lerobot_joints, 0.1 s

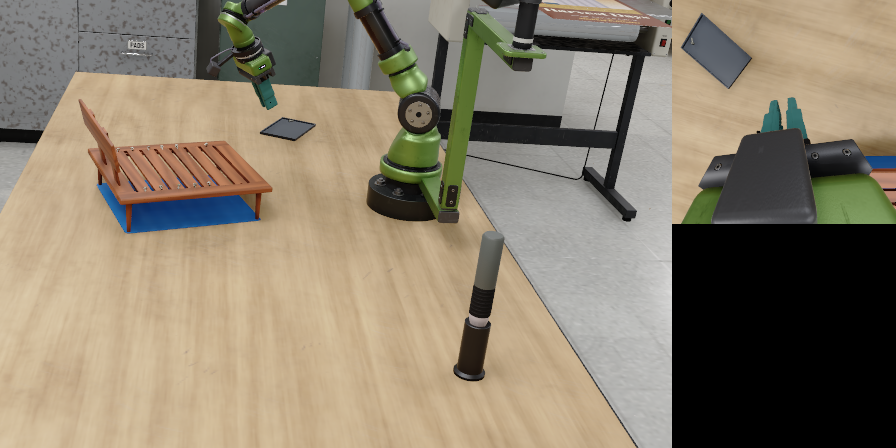R joints 13 30 -25 96 -36 83 100, 290 -272 132, -40 -19 -89, -42 91 0, 12. Camera 432 1802 748, -14 -90 -40, -99 11 10
{"j1.pos": 12.8, "j2.pos": 30.0, "j3.pos": -24.5, "j4.pos": 95.7, "j5.pos": -35.6, "j6.pos": 83.5, "j7.pos": 100.5, "grip.pos": 13}

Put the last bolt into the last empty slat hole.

{"j1.pos": 16.6, "j2.pos": 35.4, "j3.pos": -27.0, "j4.pos": 90.3, "j5.pos": -39.0, "j6.pos": 84.3, "j7.pos": 95.6, "grip.pos": 13}
